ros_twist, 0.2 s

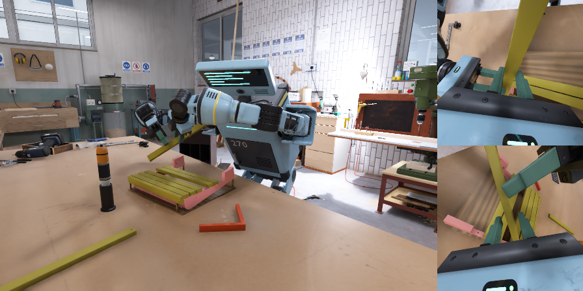R 514 -170 925, 12 78 -61, 69 37 62, 34. L 485 -126 958, -41 -52 -75, 12 78 -61, 26. Base. Camera 1213 629 1153, -78 -58 -22, -60 80 0

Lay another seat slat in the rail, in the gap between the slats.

right_twist: {linear: {x: -0.009, y: -0.110, z: 0.061}, angular: {x: 0.00, y: 0.00, z: 0.00}}
right_gripper: {position: 0.034}
left_twist: {linear: {x: 0.000, y: 0.000, z: 0.000}, angular: {x: 0.00, y: 0.00, z: 0.00}}
left_gripper: {position: 0.000}
cmd_vel: {linear: {x: 0.000, y: 0.000}, angular: {z: 0.00}}
